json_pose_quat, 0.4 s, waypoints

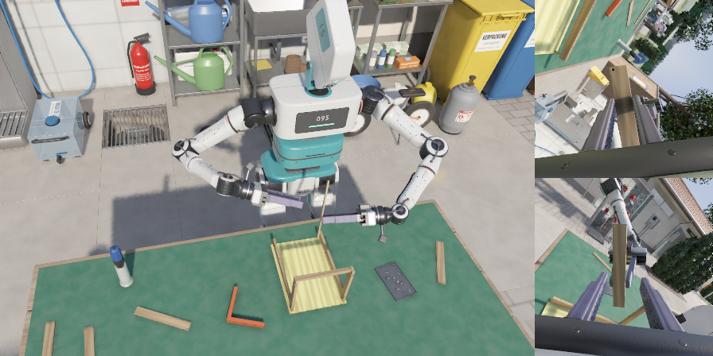R 384 -151 310, 32 93 -20, 82 -16 55, 56. L 437 -60 254, -24 -96 -14, 69 -27 67, 29. Base. Camera 1283 -536 1395, -68 20 -71, 24 97 4
{"right": {"position": [0.384, -0.151, 0.310], "rotation": [0.202, -0.469, -0.615, -0.601], "gripper": 0.056}, "left": {"position": [0.437, -0.060, 0.254], "rotation": [0.564, 0.725, 0.216, -0.331], "gripper": 0.029}, "base": [0.000, 0.000, 0.000]}

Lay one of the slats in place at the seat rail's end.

{"right": {"rotation": [0.202, -0.469, -0.616, -0.600]}, "left": {"position": [0.442, -0.082, 0.254], "rotation": [0.566, 0.676, 0.264, -0.392], "gripper": 0.019}}
